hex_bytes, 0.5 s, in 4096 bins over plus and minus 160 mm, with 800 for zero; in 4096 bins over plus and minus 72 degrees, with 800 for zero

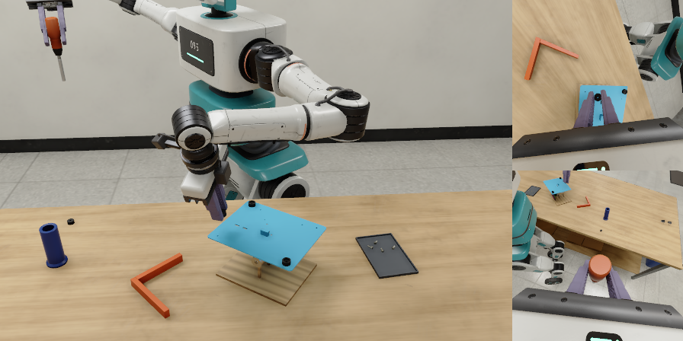R -609 369 1440, 19 77 -61, -95 0 -30, 37. L -78 573 832, 12 92 38, 27 -40 88, 17. Base. Camera 1503, 0 50 87, 100 0 0

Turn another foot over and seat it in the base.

800800800800800800C863998B7699795BFC882FFF800800800
